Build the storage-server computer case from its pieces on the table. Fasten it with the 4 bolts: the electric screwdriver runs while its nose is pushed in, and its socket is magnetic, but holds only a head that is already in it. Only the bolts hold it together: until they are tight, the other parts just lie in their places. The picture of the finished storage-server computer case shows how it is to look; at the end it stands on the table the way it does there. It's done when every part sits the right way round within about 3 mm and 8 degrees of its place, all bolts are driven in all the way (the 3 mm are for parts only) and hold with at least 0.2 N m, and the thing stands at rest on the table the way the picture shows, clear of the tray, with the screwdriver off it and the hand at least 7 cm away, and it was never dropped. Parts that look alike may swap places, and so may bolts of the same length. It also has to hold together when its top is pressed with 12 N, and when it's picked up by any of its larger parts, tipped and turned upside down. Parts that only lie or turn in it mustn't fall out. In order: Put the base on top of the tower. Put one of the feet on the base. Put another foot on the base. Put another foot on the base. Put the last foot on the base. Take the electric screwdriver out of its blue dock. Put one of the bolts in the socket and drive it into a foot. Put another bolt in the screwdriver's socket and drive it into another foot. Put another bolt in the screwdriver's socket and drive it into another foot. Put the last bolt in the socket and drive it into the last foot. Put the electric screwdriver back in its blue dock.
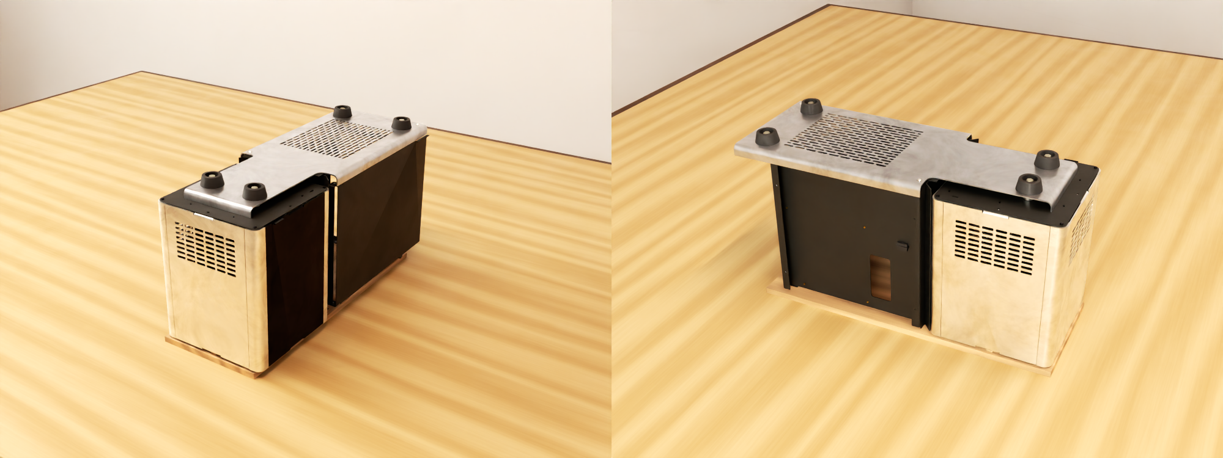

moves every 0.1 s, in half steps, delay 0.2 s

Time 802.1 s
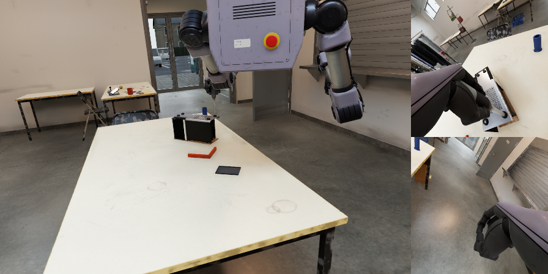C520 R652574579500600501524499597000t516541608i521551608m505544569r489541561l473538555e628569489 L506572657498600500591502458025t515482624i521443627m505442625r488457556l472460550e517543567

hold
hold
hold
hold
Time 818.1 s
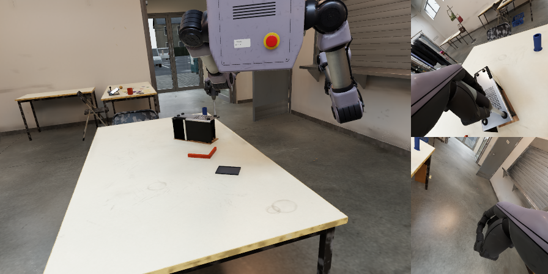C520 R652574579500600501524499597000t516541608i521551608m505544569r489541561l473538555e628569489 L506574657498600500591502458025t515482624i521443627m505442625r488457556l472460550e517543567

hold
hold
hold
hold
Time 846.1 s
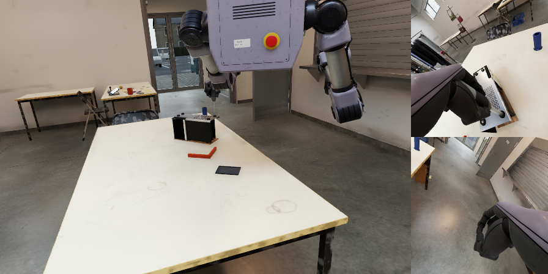C520 R652573580500600501524499597000t516541608i521551608m505544569r489541561l473538555e628569489 L506577657498600500591502458025t516481624i521443625m505440625r488456559l472460551e517543567

hold
hold
hold
hold
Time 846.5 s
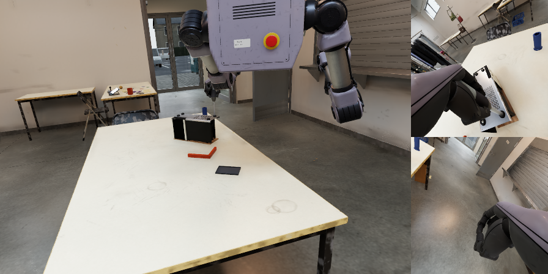C520 R652573580500600501524499597000t516541608i521551608m505544569r489541561l473538555e628569489 L506577657498600500591502458025t516481624i521442625m505440625r488456559l472460551e517543567

hold
hold
hold
Lm500520489
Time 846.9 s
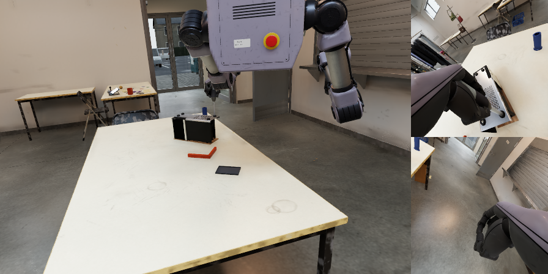C520 R652573580500600501524499597000t516541608i521551608m505544569r489541561l473538555e628569489 L506577657498600500591502458025t516481624i521442625m505440625r488456559l472460551e517543567

hold
hold
hold
hold
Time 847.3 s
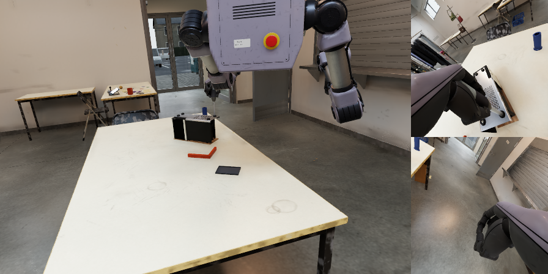C520 R652573580500600501524499597000t516541608i521551608m505544569r489541561l473538555e628569489 L506577657498600500591502458025t516481624i521442625m505440626r488456559l472460551e517543567

hold
hold
hold
hold
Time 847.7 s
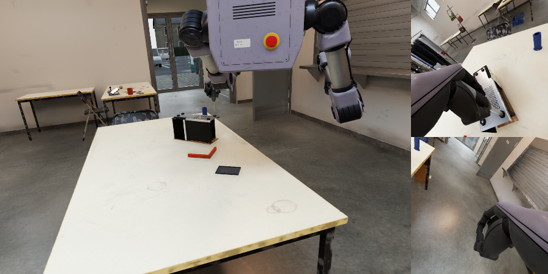C520 R652573580500600501524499597000t516541608i521551608m505544569r489541561l473538555e628569489 L506577657498600500591502458025t516481624i521442625m505440626r488456559l472460551e517543567

hold
hold
hold
hold
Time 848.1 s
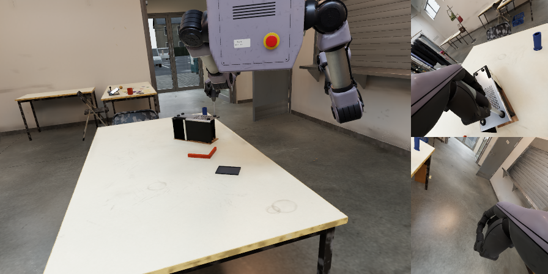C520 R652573580500600501524499597000t516541608i521551608m505544569r489541561l473538555e628569489 L506577657498600500591502458025t516481624i521442625m505440626r488456559l472460551e517543567

hold
hold
hold
hold
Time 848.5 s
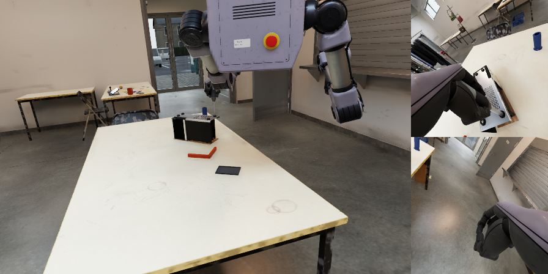C520 R652573580500600501524499597000t516541608i521551608m505544569r489541561l473538555e628569489 L506577657498600500591502458025t516481624i521442625m505440626r488456559l472460551e517543567

hold
hold
hold
hold
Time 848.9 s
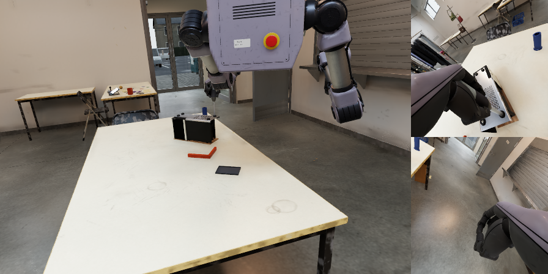C520 R652573580500600501524499597000t516541608i521551608m505544569r489541561l473538555e628569489 L506577657498600500591502458025t516481624i521442625m505440626r488456559l472460551e517543567

hold
hold
hold
hold
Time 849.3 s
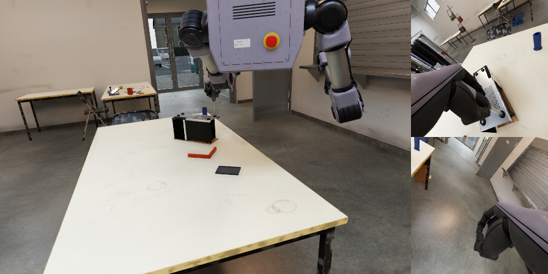C520 R652573580500600501524499597000t516541608i521551608m505544569r489541561l473538555e628569489 L506577657498600500591502458025t516481624i521442625m505440626r488456559l472460551e517543567

hold
hold
hold
hold
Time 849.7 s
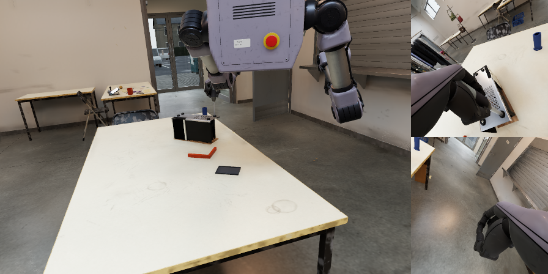C520 R652573580500600501524499597000t516541608i521551608m505544569r489541561l473538555e628569489 L506577657498600500591502458025t516481624i521442625m505440626r488456559l472460551e517543567

hold
hold
hold
hold
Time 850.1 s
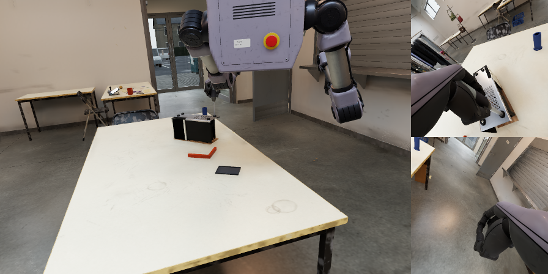C520 R652573580500600501524499597000t516541608i521551608m505544569r489541561l473538555e628569489 L506577657498600500591502458025t516481624i521442625m505440626r488456559l472460551e517543567

hold
hold
hold
Lt503457483
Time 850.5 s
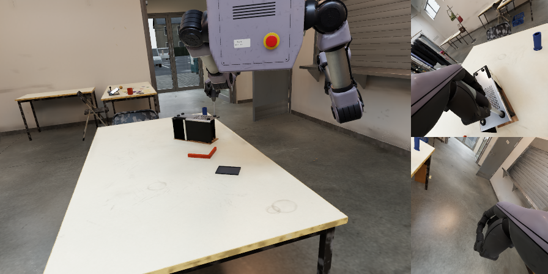C520 R652573580500600501524499597000t516541608i521551608m505544569r489541561l473538555e628569489 L506577657498600500591502458025t516481624i521442625m505440626r488456559l472460551e517543567

hold
hold
hold
hold
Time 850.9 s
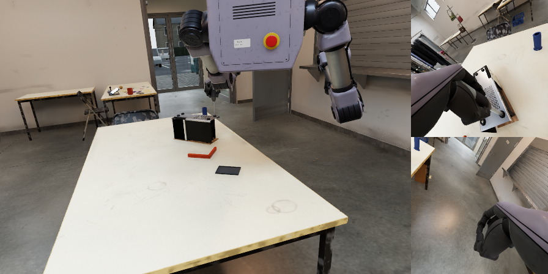C520 R652573580500600501524499597000t516541608i521551608m505544569r489541561l473538555e628569489 L506577657498600500591502458025t515481624i521442625m505440626r488456559l472460551e517543567

hold
hold
hold
hold
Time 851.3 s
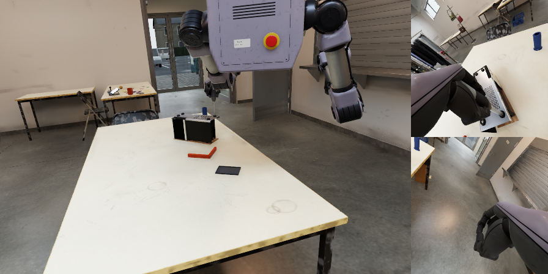C520 R652573580500600501524499597000t516541608i521551608m505544569r489541561l473538555e628569489 L506577657498600500591502458025t515481624i521442625m505440626r488456559l472460551e517543567

hold
hold
hold
hold
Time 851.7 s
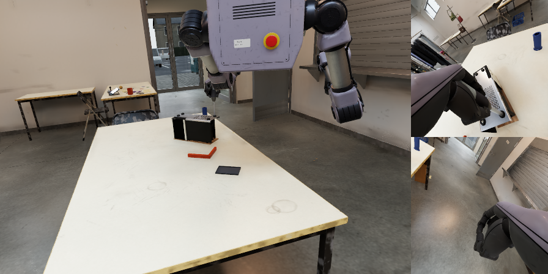C520 R652573580500600501524499597000t516541608i521551608m505544569r489541561l473538555e628569489 L506577657498600500591502458025t515481624i521442625m505440626r488456559l472460551e517543567

hold
hold
hold
hold
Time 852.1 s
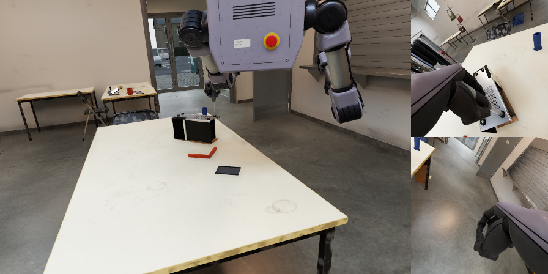C520 R652573580500600501524499597000t516541608i521551608m505544569r489541561l473538555e628569489 L506577657498600500591502458025t515481624i521442625m505440626r488456559l472460551e517543567

hold
hold
hold
hold
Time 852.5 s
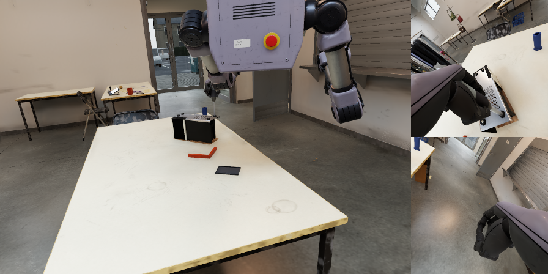C520 R652573580500600501524499597000t516541608i521551608m505544569r489541561l473538555e628569489 L506577657498600500591502458025t515481624i521442625m505440626r488456559l472460551e517543567

hold
hold
L500510493
L499496494
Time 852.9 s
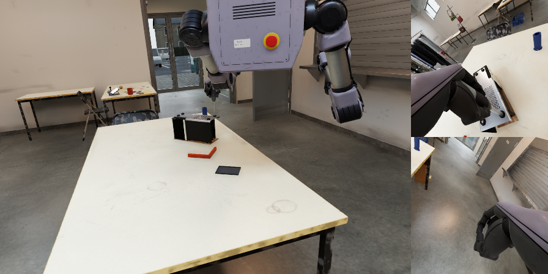C520 R652573580500600501524499597000t516541608i521551608m505544569r489541561l473538555e628569489 L506577657498600500591502458025t515481624i521442625m505440626r488456559l472460551e517543567

L494478494498504501500
L486462496498510501500
L469454499498520501500
L454466501498530501500
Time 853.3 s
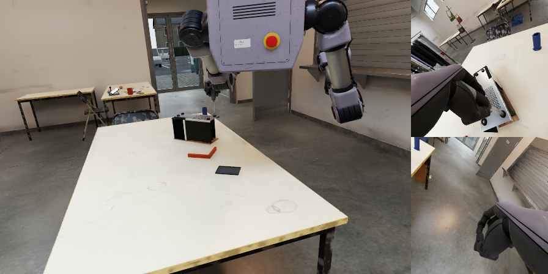C520 R652574579500600501524499597000t516541608i521551608m505544569r489541561l473538555e628569489 L505574657498600500590502456025t516481624i521442626m505440626r488456559l472460551e517543567

L446482499498536501500
L446486499500538500500
L447486500500538500500
L446486499500538500500
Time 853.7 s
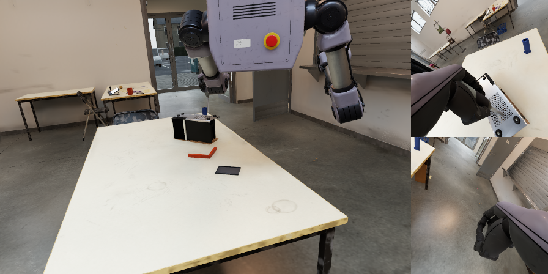C520 R652573579500600501524499597000t516541608i521551608m505544569r489541561l473538555e628569489 L496568656497600499578502437025t516481624i521442626m505440626r488456559l472460551e510548565

L443488498500538500500
L442488499500538500500
L444488502500538500500
L445490504500538500500
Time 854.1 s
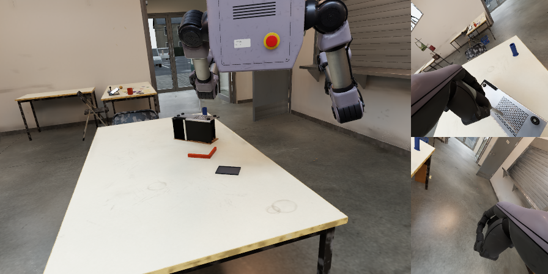C520 R652574579500600501524499597000t516541608i521551608m505544569r489541561l473538555e629569489 L484566656497600500557502418025t516481624i521442626m505440626r488456559l472460551e498553563

L445488501502538499500
L447488500502536499500
L446486499500536500500
L445488497500538500500
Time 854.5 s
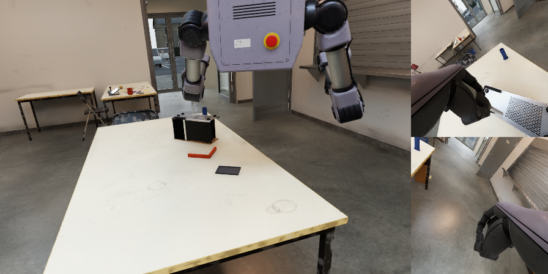C520 R652574579500600501524499597000t516541608i521551608m505544569r489541561l473538555e629569489 L473564657497600501532502405025t516481624i521442626m505440626r488456559l472460551e482554561

L445486497500538500500
L444488500500538500500
L445486501500538500500
L448486498499538498500t502457483i499519492r500501498
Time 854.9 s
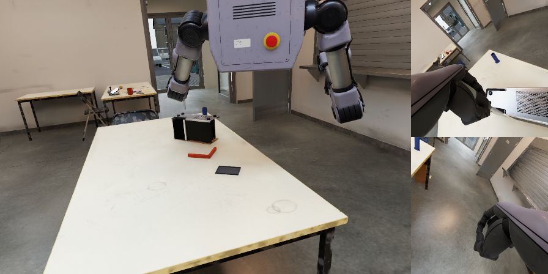C520 R652574579500600501524499597000t516541608i521551608m505544569r489541561l473538555e629569489 L461562656497600502505502400024t516481624i521443625m505440626r488456559l472460551e464551559

L455486498501532497500
L465490499502522499500
L482494501500512500500
hold
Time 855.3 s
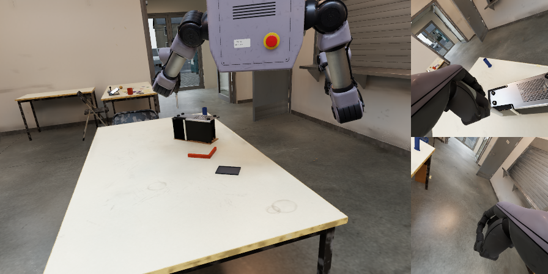C520 R652574579500600501524499597000t516541608i521551608m505544569r489541561l473538555e629569489 L451559656498600503480502402024t516481624i521443625m505440626r488456558l472460551e449543557

L498498501
hold
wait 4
B501500500
B506502498
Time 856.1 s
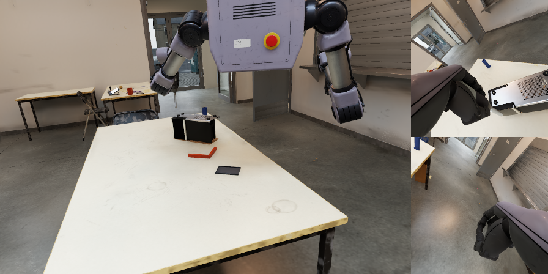C520 R652574579500600501524499597000t516541608i521551608m505544569r489541561l473538555e628569489 L450559656498600503476502403024t516481624i521443625m505440626r488456558l472460551e446541557

B514506495
B524511491
B532514488
Li499518492 B540517485
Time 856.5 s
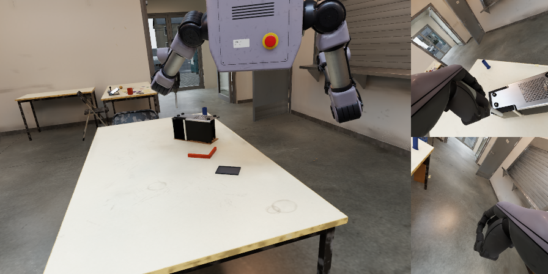C520 R652574582501600501525499597000t516541608i521551608m505544569r489541561l473538555e628569492 L451559661498600502475502403024t516481624i521443625m505440626r488456558l472460551e447542560

B548520483
B553522481
B558524479
B561525478
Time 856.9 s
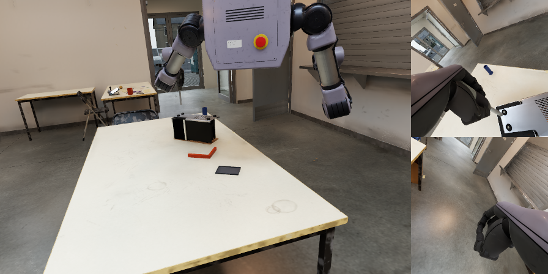C520 R654574596500600501529499596000t516541608i521551608m505544569r489541561l473538555e626569505 L456559684498600503471502404024t516481624i521443625m505440626r488456558l472460551e447542582

B565526477
B566527476
B565527476
B564526477
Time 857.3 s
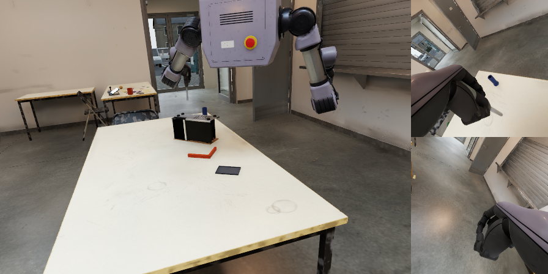C520 R657574617500600501536499593000t516541608i521551608m505544569r489541561l473538555e623569528 L466559718498600503465502406024t516481624i521443625m505440626r488456558l472460551e450541615

B560524478
B555523480
B549521482
B543518484
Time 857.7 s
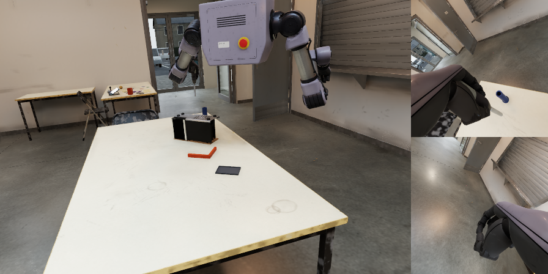C520 R662573638501600501542499591000t516541608i521551608m505544569r489541561l473538555e622569551 L478559751498600503458502409024t516481624i521443625m505440626r488456558l472460551e456541650

B536515487
B528512490
B519508493
B509504496
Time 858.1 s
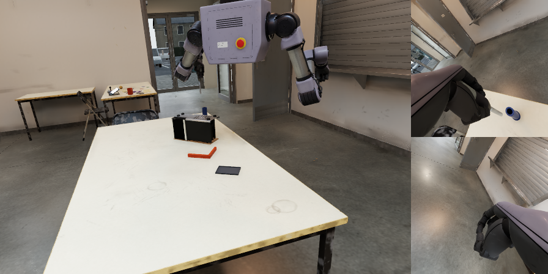C520 R666573651501600501546499589000t516541608i521551608m505544569r489541561l473538555e622569567 L487559773498600503454502411024t516481624i521443625m505440626r488456558l472460551e461541674

hold
hold
hold
hold
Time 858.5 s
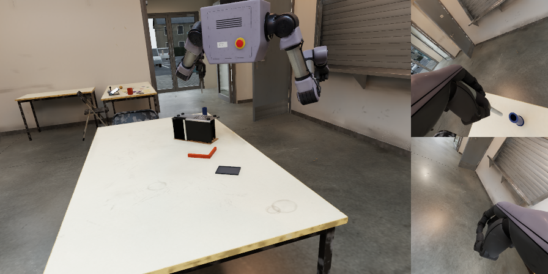C520 R667574653501600500547499588000t516541608i521551608m505544569r489541561l473538555e623569572 L489559777498600503454502411024t516481624i521443625m505440626r488456558l472460551e462541681

hold
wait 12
L501506502
L503518501i499517492
L504540500
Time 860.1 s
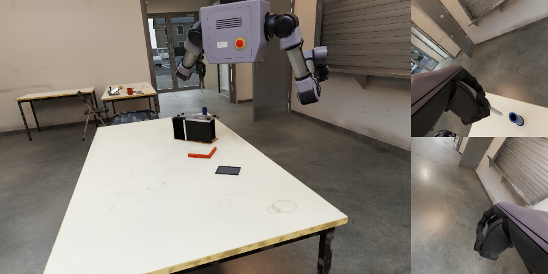C520 R667574653501600501547499588000t516541608i521551608m505544569r489541561l473538555e623569572 L489559777498600503454502411024t516481624i521443625m505440626r488456558l472460551e462541681

L505562501
L507576500500502500500
L508578498
L506570499
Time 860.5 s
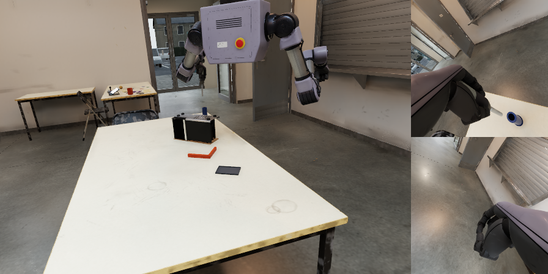C520 R667574653501600501547499588000t516541608i521551608m505544569r489541561l473538555e623569572 L490567777498600503454502411024t516481624i521443625m505440626r488456558l472460551e464544679

L504552500
L503532501
hold
Lt501457482
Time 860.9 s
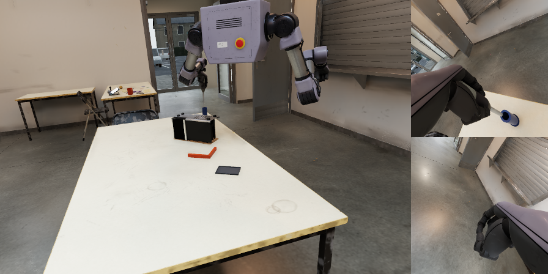C520 R667574653501600501547499588000t516541608i521551608m505544569r489541561l473538555e623569572 L491582777499600503453502412024t516481624i521443625m505440626r488456558l472460551e467549676

hold
hold
Lt502457483
hold
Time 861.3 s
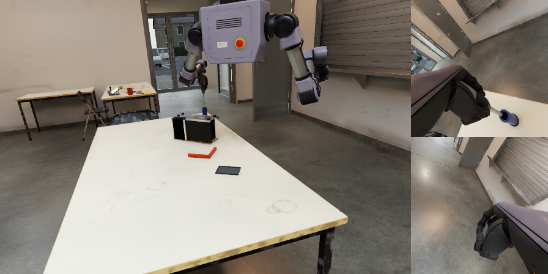C520 R667574653501600501547499588000t516541608i521551608m505544569r489541561l473538555e623569572 L492584777499600503453502412024t515481624i521443625m505440626r488456558l472460551e467549676

hold
hold
hold
hold
hold
hold
hold
hold
hold
hold
hold
hold
hold
hold
hold
hold
hold
hold
hold
hold
Li499516493
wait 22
L500504500
L500508500
L497510499
L498508501
L499508503499500498500
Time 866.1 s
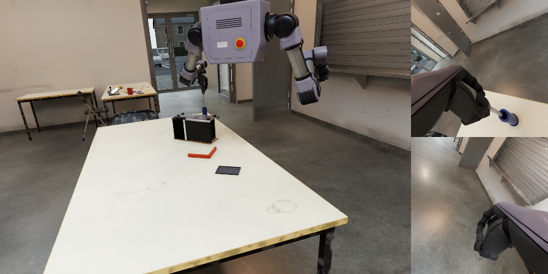C520 R667574653501600501547499588000t516541608i521551608m505544569r489541561l473538555e623569572 L491585776499600503453502412024t515481624i521443625m505440626r488456558l472460551e467550675

L501508502
L500508500
L500510500
L500510500
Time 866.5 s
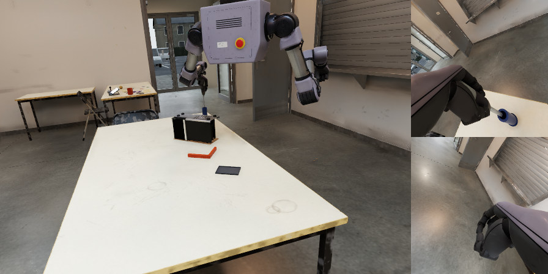C520 R667574653501600501547499588000t516541608i521551608m505544569r489541561l473538555e623569572 L491587777499600503453502412024t515481624i521443625m505440626r488456558l472460551e468550675

L498508501
L498508501
L498508501501500497500
hold
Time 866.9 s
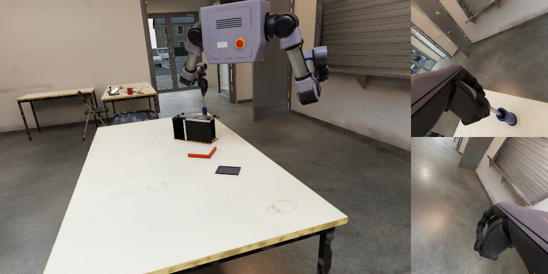C520 R667574653501600501547499588000t516541608i521551608m505544569r489541561l473538555e623569572 L491590776499600502453502412024t515481624i521443625m505440626r488456558l472460551e468550675

L498500501500500500500
hold
L500498500
hold
